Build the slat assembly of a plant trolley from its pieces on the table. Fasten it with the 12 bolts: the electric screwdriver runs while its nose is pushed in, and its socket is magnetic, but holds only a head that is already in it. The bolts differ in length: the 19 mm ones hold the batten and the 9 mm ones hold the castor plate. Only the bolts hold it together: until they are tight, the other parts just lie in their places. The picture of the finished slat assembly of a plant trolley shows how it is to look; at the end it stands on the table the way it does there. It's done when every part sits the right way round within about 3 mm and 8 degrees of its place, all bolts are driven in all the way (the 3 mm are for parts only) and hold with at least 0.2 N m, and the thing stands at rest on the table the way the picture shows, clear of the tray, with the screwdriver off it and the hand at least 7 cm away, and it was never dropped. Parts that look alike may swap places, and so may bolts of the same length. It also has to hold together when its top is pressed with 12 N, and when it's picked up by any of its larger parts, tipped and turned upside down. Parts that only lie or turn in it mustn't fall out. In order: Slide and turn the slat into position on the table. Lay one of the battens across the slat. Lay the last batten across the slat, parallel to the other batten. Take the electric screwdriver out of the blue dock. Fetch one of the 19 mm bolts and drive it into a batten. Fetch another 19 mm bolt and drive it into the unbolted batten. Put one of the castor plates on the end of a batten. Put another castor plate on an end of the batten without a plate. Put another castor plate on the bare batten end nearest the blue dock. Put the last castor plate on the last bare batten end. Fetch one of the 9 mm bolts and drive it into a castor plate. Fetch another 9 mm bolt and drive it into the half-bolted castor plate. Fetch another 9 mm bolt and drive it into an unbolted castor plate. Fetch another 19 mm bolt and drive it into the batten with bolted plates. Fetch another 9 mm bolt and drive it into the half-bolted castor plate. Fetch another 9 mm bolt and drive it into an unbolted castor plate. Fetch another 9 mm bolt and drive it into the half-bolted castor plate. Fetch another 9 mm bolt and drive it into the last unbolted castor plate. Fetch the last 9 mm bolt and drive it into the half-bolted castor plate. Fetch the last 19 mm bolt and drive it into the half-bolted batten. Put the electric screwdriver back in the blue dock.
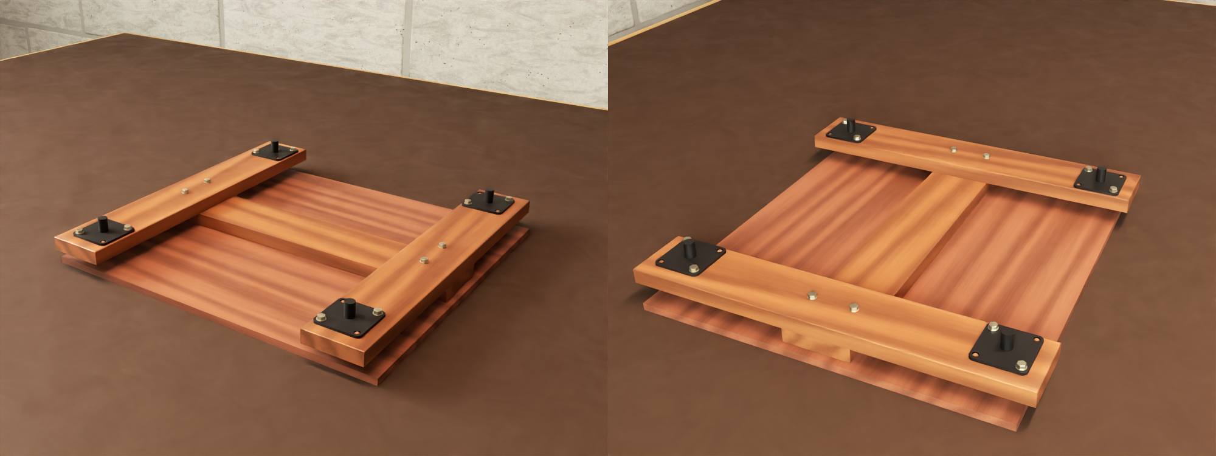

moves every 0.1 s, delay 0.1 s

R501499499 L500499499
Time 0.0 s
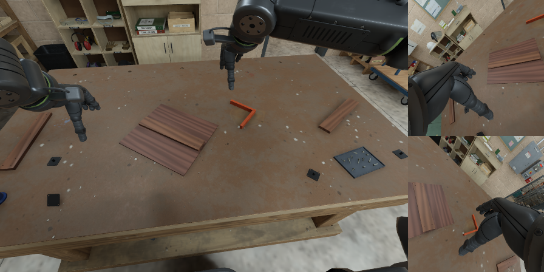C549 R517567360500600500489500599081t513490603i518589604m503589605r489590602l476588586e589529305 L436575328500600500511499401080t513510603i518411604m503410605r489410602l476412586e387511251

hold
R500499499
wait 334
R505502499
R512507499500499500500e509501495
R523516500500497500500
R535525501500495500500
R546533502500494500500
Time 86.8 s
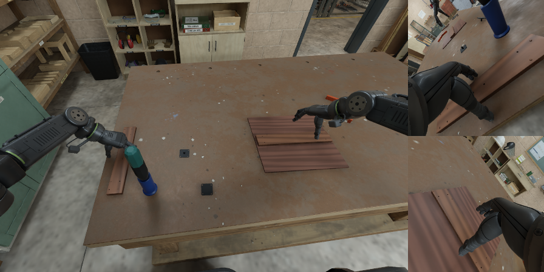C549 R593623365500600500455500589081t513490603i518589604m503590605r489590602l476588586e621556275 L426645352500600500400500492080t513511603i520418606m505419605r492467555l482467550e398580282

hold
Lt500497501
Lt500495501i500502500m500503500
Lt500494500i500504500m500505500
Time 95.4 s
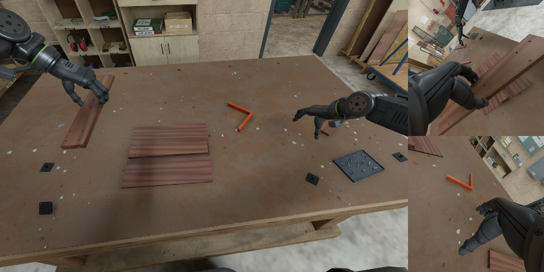C549 R593623365499600500455500589081t513490603i518589604m503590605r489590602l476588586e621556275 L425582353500600500400500492042t513490605i520437605m505434605r491464547l482465543e390541280

hold
hold
hold
hold
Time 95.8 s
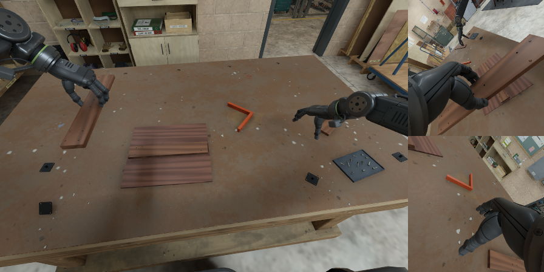C549 R593623365499600500455500589081t513490603i518589604m503590605r489590602l476588586e621556275 L425582353500600500400500492042t513490605i520437605m505434605r491464547l482465543e390541280

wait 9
L504501499
L510505500
L522511500
L534519501
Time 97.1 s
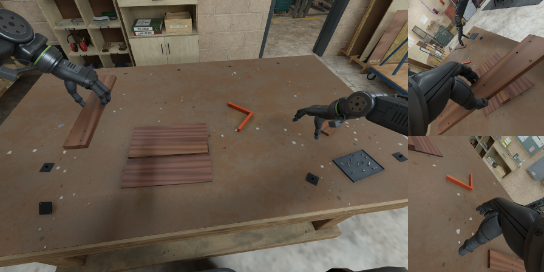C549 R593623365499600500455500589081t513490603i518589604m503590605r489590602l476588586e621556275 L427583353500600500400500492042t513490605i520437605m505434605r491464547l482465543e390542281

L545525502
L552529503e514508516
L556531504
L557532505
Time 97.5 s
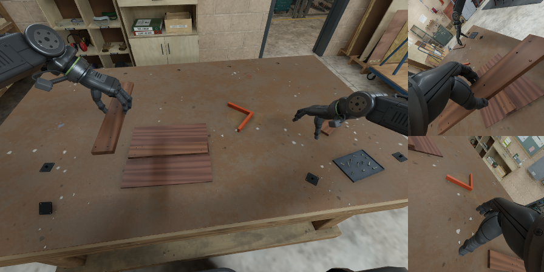C549 R593623365499600500455500589081t513490603i518589604m503590605r489590602l476588586e621556275 L441591354500600500400500492042t513490605i520437605m505434605r491464547l482465543e393544284

L558532506
L559532506e529512525
L559532506
L559531505
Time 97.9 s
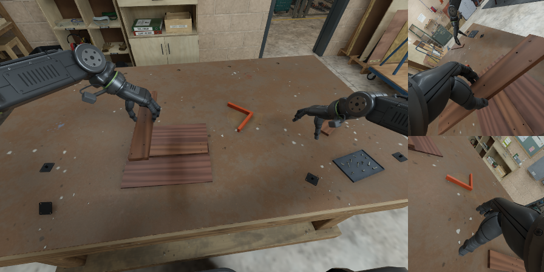C549 R593623365499600500455500589081t513490603i518589604m503590605r489590602l476588586e621556275 L459602356500600499400500492042t513490605i520437605m505434605r491464547l482465543e400547290

L558531505e536514524
Re499500502 L557530505
L557530506e542516522
L557531507
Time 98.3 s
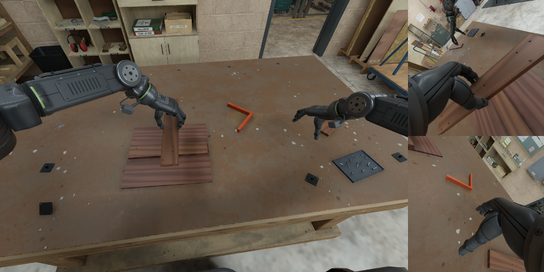C549 R593623365499600500455500589081t513490603i518589604m503590605r489590602l476588586e621556275 L477612358500600499400500492042t513490605i520437605m505434605r491464547l482465543e411552298

L558532507
L558532507e553522516
L555532505
L550531503i499513498
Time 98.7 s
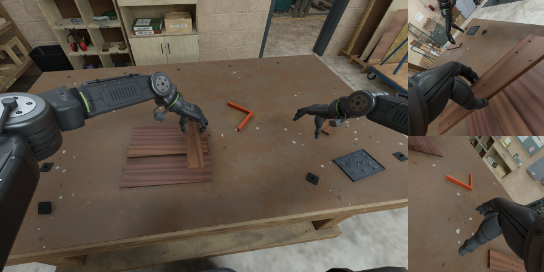C549 R593622365499600500455500589081t513490603i518589604m503590605r489590602l476588586e621556275 L495621360500600499400500493042t513490605i520437605m505434605r491464547l482465543e425557304

L539529501
L524525500
L511519499i499514497
hold
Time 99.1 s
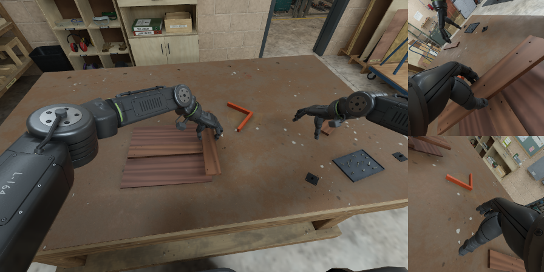C549 R593623365499600500455500589081t513490603i518589604m503590605r489590602l476588586e620556275 L507631361500600499400500492042t513490605i520436606m505434605r491464547l482465543e438564306

hold
hold
hold
hold
hold
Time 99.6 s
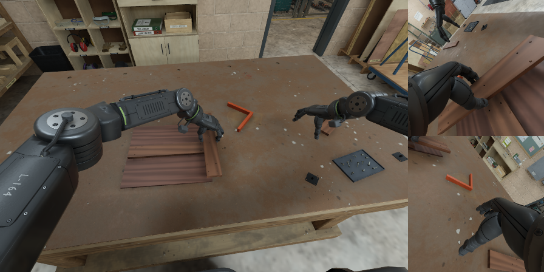C549 R593623365499600500455500589081t513490603i518589604m503590605r489590602l476588586e620556275 L507633361500600500400500492042t513490605i520437605m505434605r491464547l482465543e440567305

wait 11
L497500499
L490503498500501500500
L483506497
L478509496500502499500t502467491e487505497
L478511496
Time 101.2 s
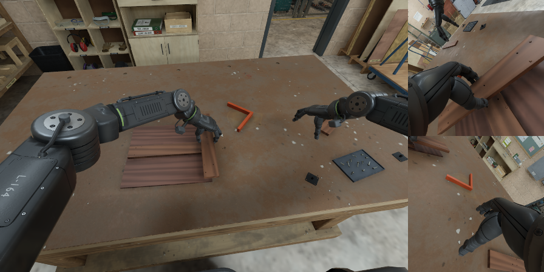C549 R593623365499600500455500589081t513490603i518589604m503590605r489590602l476588586e620556275 L504634361500600500400500493042t513490605i520437605m505434605r491464547l482465543e438567305

L483511496
L489510497
L494509498
L497507499
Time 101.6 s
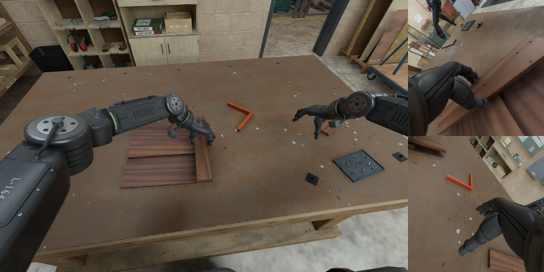C549 R593623365499600500455500589081t513490603i518589604m503590605r489590602l476588586e621556275 L500638360501600500400501494042t513490605i520437605m505434605r491464547l482465543e435569304

hold
L499502499
hold
hold
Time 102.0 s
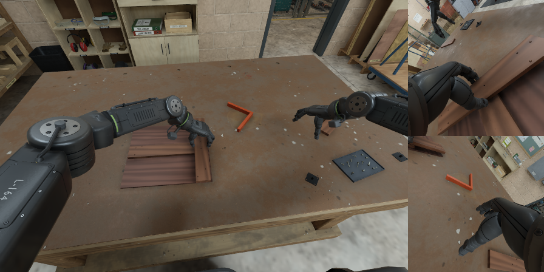C549 R593623365499600500455500589081t513490603i518589604m503590605r489590602l476588586e620556275 L499640360501600500400501494042t513490605i520437605m505434605r491464547l482465543e435570304

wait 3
L499499498
L499500498
L499501498i498514497
L499502498
L499502499t503466490i498517496m500520493
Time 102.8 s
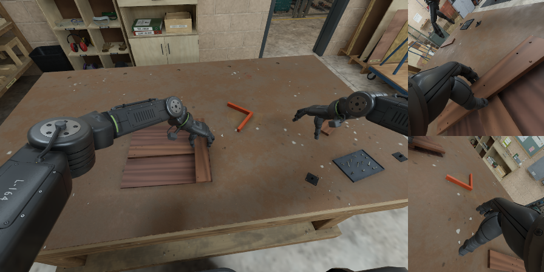C549 R593623365499600500455500589081t513490603i518589604m503590605r489590602l476588586e620556275 L499640360501600500400501494039t513488604i520437605m505436605r491464547l482465543e435571304

hold
L498501500
L498500499
L498500497
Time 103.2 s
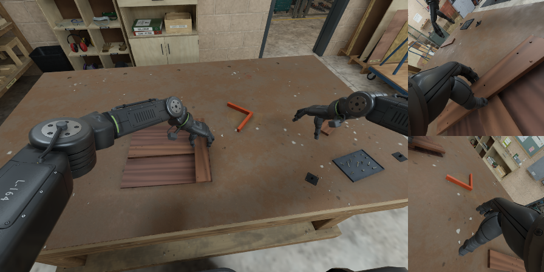C549 R593623365499600500455500589081t513490603i518589604m503590605r489590602l476588586e620556275 L499641360501600500400501494039t513488605i520437605m506436605r491464547l482465543e435571304

Li498518496m498518495
L499500496
L500500496
L500500497t503466489
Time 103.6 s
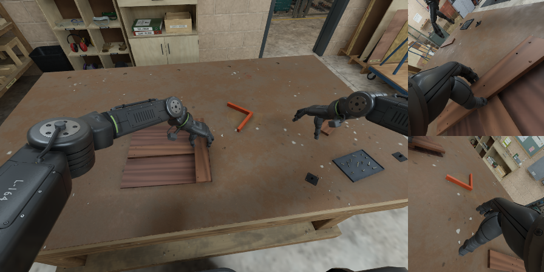C549 R593623365499600500455500589081t513490603i518589604m503590605r489590602l476588586e620556275 L499640360501600500400501494037t512487604i520437606m505438605r491464547l482465543e435571304

L501500499
L500500500i498518495m500518494
L500500501
L499500500
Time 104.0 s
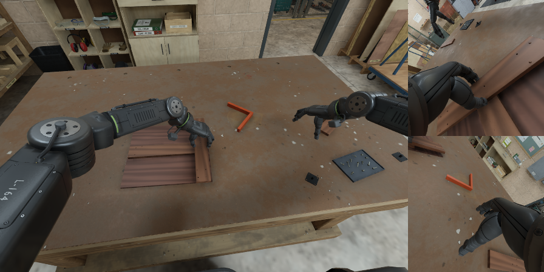C549 R593623365499600500455500589081t513490603i518589604m503590605r489590602l476588586e621556275 L500640360501600500400501494037t512488605i520438606m505438605r491464547l482465543e435571304

L498500499t503464489i499518495m500518494
hold
hold
hold
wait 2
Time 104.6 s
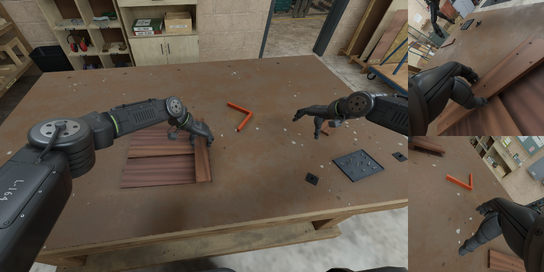C549 R593623365499600500455500589081t513490603i518589604m503590605r489590602l476588586e620556275 L499640360501600500400501494036t513488605i520438606m505438605r491464547l482465543e435571304

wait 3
Le505554483
Lt503471492i498515496m500515495
Lt501488498i499505499m500505498
Lt500499500i500499500m500498500
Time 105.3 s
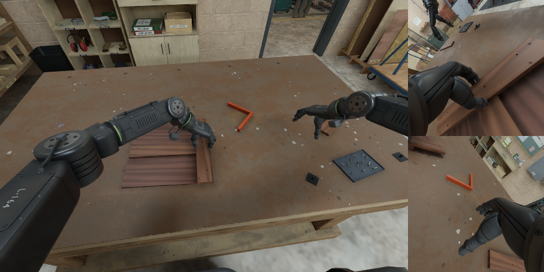C549 R593623365499600500455500589081t513490603i518589604m503590605r489590602l476588586e621556275 L501640359502600500400502497037t513489605i520439605m505439605r491464547l482465543e435578302

Lt500501500i500499500m499499500
Lt500502500i500499500m499499500
Lt500503500i500499500
Lt500505500i500497500m500498500r500500501l500500501
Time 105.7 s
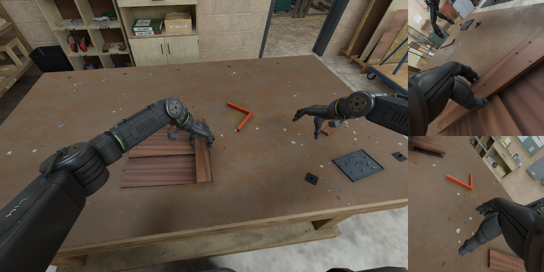C549 R593623365499600500455500589081t513490603i518589604m503590605r489590602l476588586e620556275 L499640360501600500400501495043t513489605i521434606m505434606r491464547l482465543e435584300

Lt500505500i499495500m500495499r500501504l500501503
Lt500502500i499495500m500495499r500502505l500501504
Lm501496499r500502506l500501504
Lt500501500m500497500l500501503
